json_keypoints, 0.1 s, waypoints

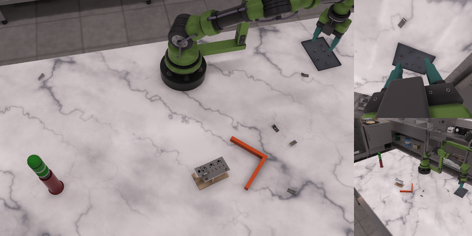R 30 518 87, 0 0 -100, -80 -60 0, 60. Camera 816 -187 1096, -49 10 -86, 20 98 0
{"arm": {"points": [29.9, 518.0, 206.7, 61.7, 541.7, 86.6, -2.0, 493.6, 86.7]}}

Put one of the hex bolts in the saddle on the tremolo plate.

{"arm": {"points": [31.3, 522.0, 202.8, 45.1, 539.1, 82.6, 15.3, 504.4, 82.9]}}
